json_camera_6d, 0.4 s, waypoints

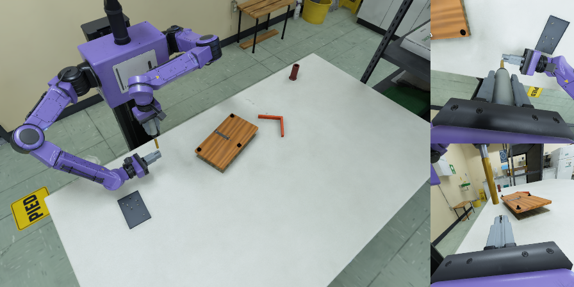R -256 49 1201, 78 -48 41, 63 62 -47, 3. L -250 -60 1071, 0 61 79, -79 49 -37, 32. Base. Camera 1088, 0 -61 -79
{"right": {"position": [-0.256, 0.049, 1.201], "rotation": [0.030, -0.622, -0.782, 0.626, 0.622, -0.471], "gripper": 0.003}, "left": {"position": [-0.250, -0.060, 1.071], "rotation": [0.611, 0.625, -0.485, -0.791, 0.486, -0.372], "gripper": 0.032}, "base": [0.000, 0.000, 0.000]}

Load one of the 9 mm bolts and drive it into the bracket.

{"right": {"position": [-0.256, 0.049, 1.201], "rotation": [0.029, -0.622, -0.782, 0.626, 0.622, -0.471], "gripper": 0.006}, "left": {"position": [-0.248, -0.048, 1.083], "rotation": [0.611, 0.625, -0.485, -0.791, 0.486, -0.372], "gripper": 0.000}, "base": [0.000, 0.000, 0.000]}
